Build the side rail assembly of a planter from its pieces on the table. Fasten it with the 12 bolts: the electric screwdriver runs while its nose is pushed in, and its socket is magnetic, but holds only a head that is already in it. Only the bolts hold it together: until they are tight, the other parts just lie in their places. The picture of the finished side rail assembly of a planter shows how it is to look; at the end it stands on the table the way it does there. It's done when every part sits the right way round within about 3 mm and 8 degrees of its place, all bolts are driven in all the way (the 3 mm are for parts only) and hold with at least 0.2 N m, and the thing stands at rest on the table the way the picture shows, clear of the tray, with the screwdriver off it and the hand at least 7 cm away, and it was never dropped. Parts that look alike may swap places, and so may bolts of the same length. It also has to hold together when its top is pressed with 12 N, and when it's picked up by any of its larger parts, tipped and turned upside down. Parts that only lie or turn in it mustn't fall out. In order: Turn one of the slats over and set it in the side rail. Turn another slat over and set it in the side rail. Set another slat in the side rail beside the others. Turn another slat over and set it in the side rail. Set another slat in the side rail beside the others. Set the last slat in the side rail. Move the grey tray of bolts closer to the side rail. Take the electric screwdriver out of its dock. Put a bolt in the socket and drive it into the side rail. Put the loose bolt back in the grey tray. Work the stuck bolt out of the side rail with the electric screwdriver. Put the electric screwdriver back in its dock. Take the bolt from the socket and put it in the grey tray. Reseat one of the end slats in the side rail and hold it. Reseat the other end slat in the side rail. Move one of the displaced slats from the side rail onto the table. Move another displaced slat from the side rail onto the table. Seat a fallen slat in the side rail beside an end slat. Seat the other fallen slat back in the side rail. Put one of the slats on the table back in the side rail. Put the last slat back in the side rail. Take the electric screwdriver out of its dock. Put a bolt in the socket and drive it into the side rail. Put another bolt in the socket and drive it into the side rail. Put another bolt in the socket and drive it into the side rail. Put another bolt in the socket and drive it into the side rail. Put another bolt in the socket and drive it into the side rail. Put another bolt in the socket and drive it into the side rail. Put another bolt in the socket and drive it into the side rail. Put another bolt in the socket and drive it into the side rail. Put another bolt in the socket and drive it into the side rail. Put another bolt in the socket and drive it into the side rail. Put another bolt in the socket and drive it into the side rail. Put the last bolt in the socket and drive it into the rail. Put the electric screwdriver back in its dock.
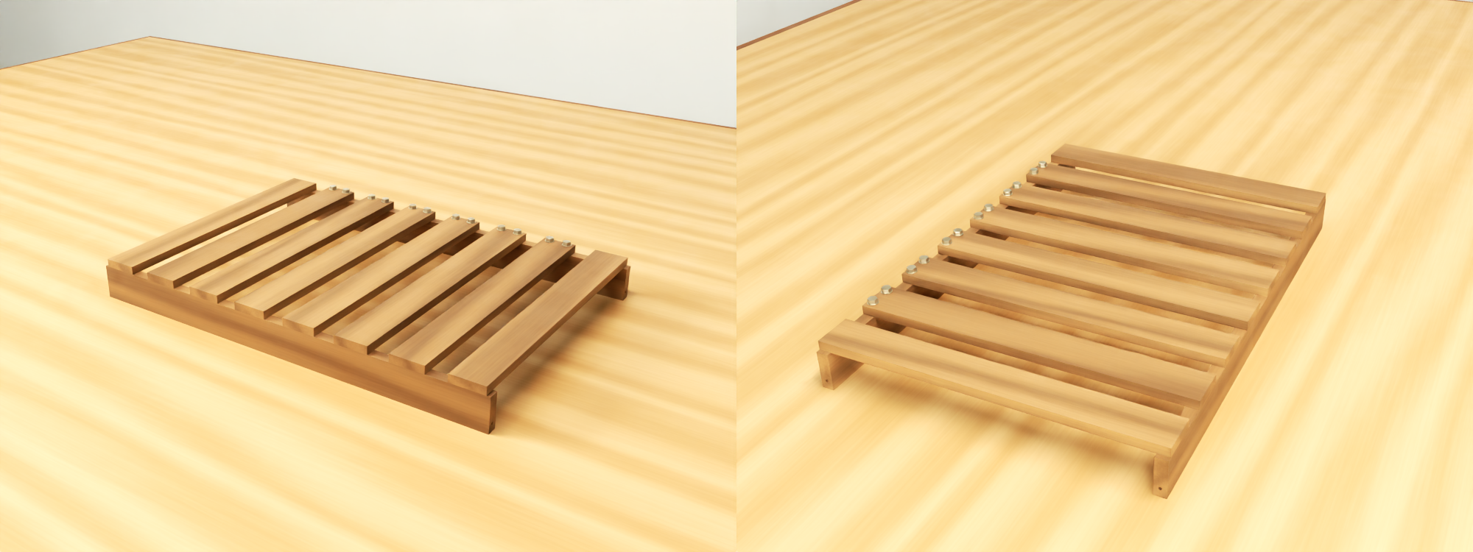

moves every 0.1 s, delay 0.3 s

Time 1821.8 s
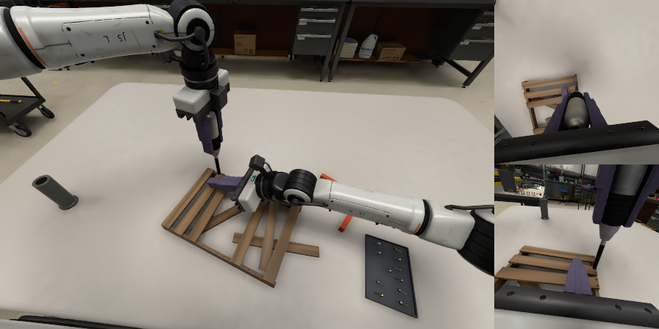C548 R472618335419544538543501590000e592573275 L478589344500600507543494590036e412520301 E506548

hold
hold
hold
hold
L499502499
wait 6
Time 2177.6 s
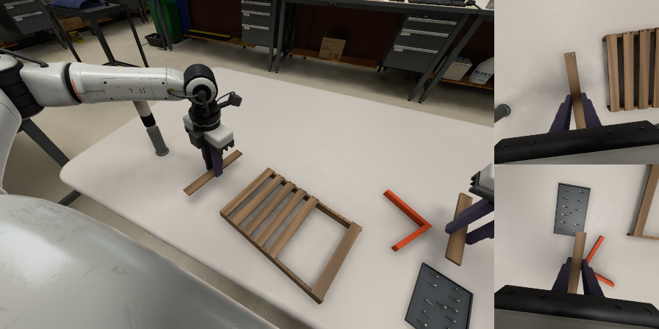C548 R618608297500600499427501568024e624525223 L478613344498600501575502433024e408535323 E527548

L543502471502500502500
L543503471502500502500e553500508
L542502470502500502500
L542501470502500502500
L542501470502501502500
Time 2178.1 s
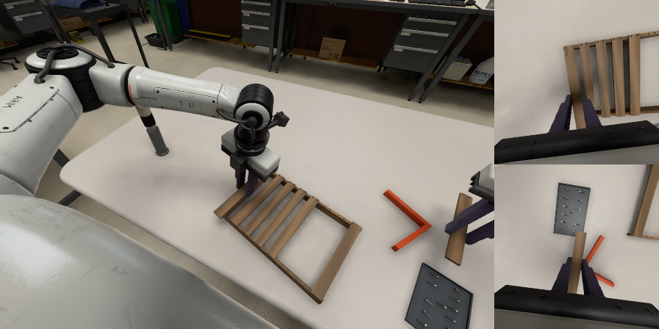C548 R618608297500600499427501568024e624525223 L501614327494600506574509433024e432537331 E527548

L542500470502501502500
L540500471502500502500
L537500474502500502500
L530500480
L520499486501500500500
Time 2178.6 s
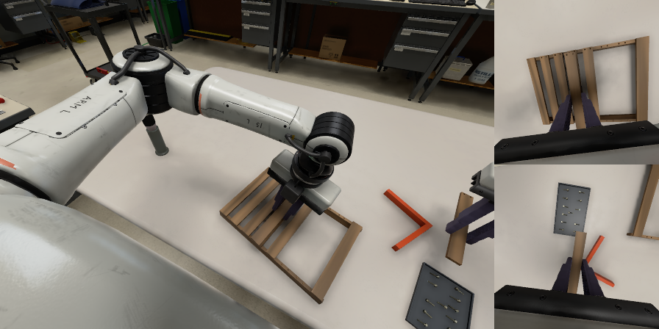C548 R618607297500600499427501568024e624524223 L524614311488599510573515433024e463537330 E527548

L510499492501500500500
L504499497
L501500500
hold
hold
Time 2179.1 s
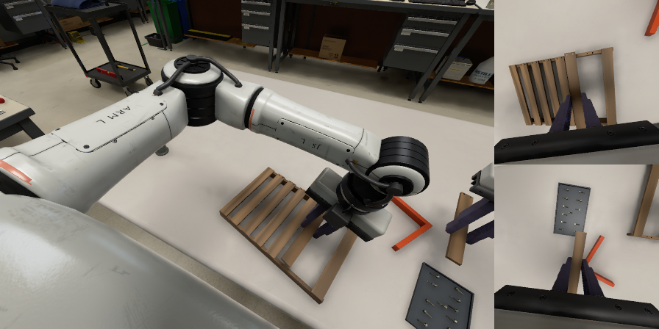C548 R618607297500600499427501568024e624524223 L538614301486598513572519434024e480537323 E527548

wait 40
L500502500
L500506499
L500511499
L499515499
L499515499
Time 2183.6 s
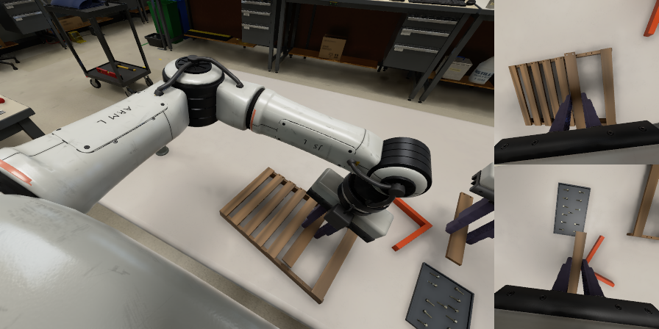C548 R618607297500600499427501568024e624524223 L538614301486598513572519434024e480537323 E527548

L500512499
L500508500
L500504500
hold
hold
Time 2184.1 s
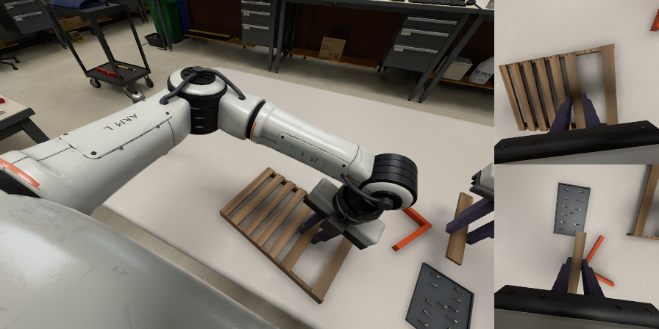C548 R618607297500600499427501568024e624524223 L538621300486598513572519434024e481541322 E527548

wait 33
L499501500
L500499500
L500498501
L501497501
L501499501
L501502500
L500504500
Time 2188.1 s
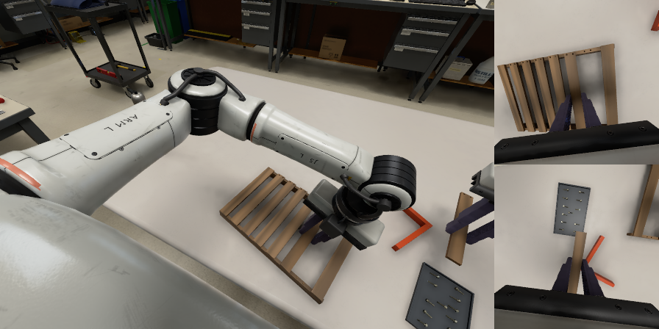C548 R618607297500600499427501568024e624524223 L538621300486598513572519434024e481541322 E527548

L500503500
L500502500
hold
hold
hold
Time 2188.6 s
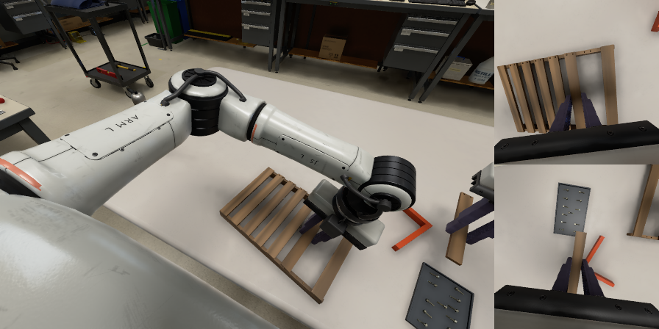C548 R618607297500600499427501568024e624524223 L538621301486598513572519434024e481541322 E527548

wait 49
E488500
E462500
E431500
E410500
E410500
E431500
hold
hold
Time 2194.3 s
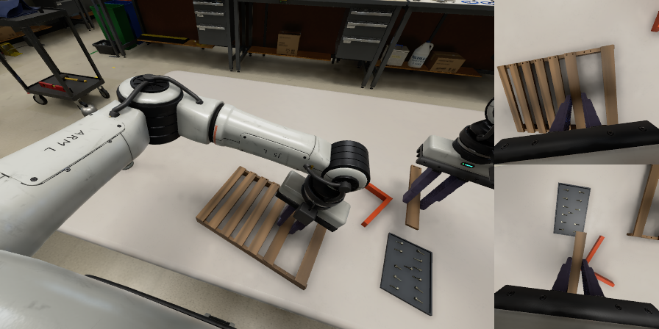C548 R605610319500600499416501554024e625527247 L526624308484598510583519448024e466545319 E514548

hold
hold
hold
hold
hold
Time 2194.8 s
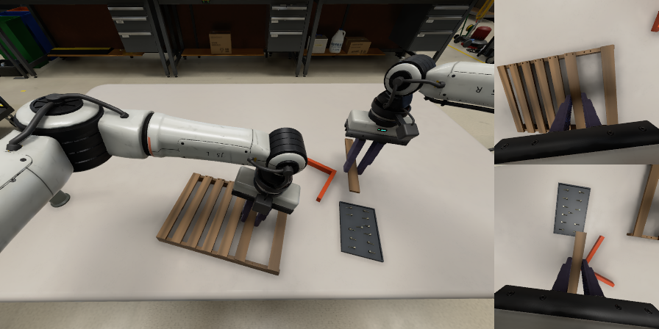C547 R576607339500600499404501528024e615524276 L503621306482598505595519474024e443541300 E500548

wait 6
L500501500
L500500500500500501514
L500500500500500501509
hold
hold
hold
hold
L500499500
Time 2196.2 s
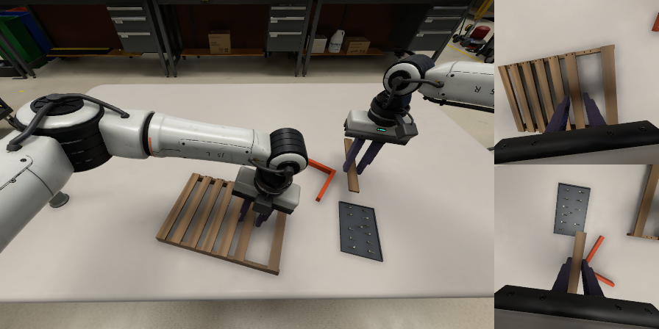C547 R576607339500600499404501528024e615524276 L503621306481598505594520474038e443541299 E500548

L501496500
L501492500
L499484500
L494476501500500499537
L485471502
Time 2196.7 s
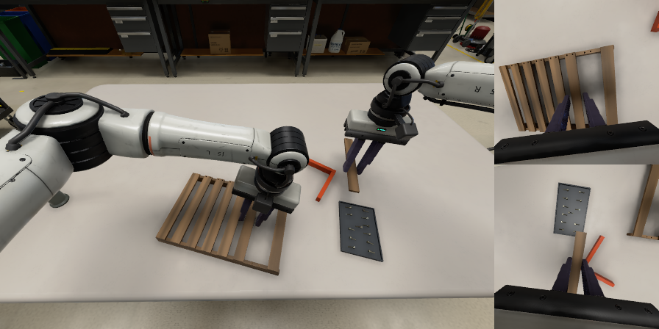C548 R576607339500600499404501528024e615524276 L503620306481598505594520474033e443541299 E500548

L475471503499499499500
L463475504499498499500
L454480506500497498500
R499500499 L451483507500497498500
R497500498 L450485506499497499500
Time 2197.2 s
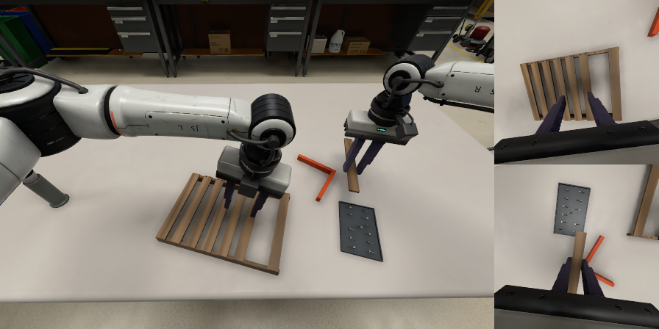C547 R576607339500600499404501528024e615524276 L497607307483598505595518474054e435534300 E500548

R491501494500500501500 L450485506499497499500
R482502488501500502500 L449484506500497498500
R471503480501500503500 L449484506500497498500
R462503474501500504500 L449484506499498499500
R458504472500500505500 L450485506499498499500
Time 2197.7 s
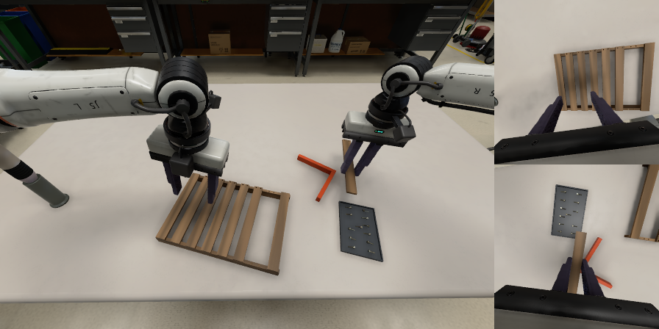C548 R573607337499600499404500528024e615524276 L468597311487599504597514480070e407529292 E500548

R457504471500500505500 L451485507500497499500
R456504471501500505500e494498506 L450485506500497499500
R455504470501500505500 L449485505499497499500
R454505470501500505500 L450484506499497498500
R453505470501500505500 L450484507500497498500
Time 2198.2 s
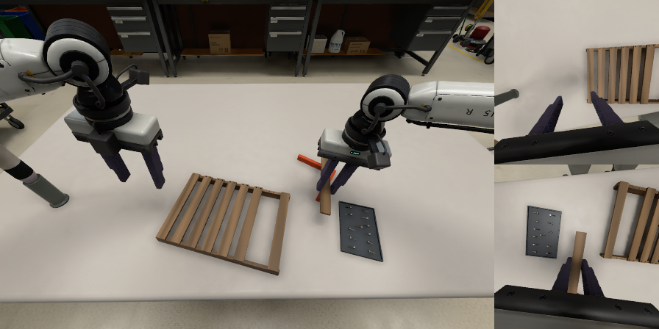C548 R551609323492600501404492528024e615525276 L440588315491600503598510484070e385528276 E500548

R453504471501500505500e481500515 L450484507500497499500
R454503472501500505500 L450485507500497499500
R458503474500500505500 L450484508500497499500
R463502476500500504500 L450483508500498499500e494495486
R473501482501500503500 L451484507500498499500
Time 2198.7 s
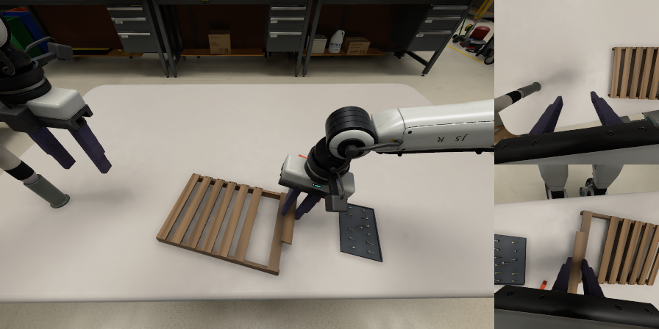C547 R526612307484599504405483528024e608525283 L413580318495600502599506490070e373528260 E500548

R483500489 L451485506499497499500
R492500495500500502500 L451485505499497499500
L451485505500497499500
L454485505500497499500
R500500500 L459486506500498499500
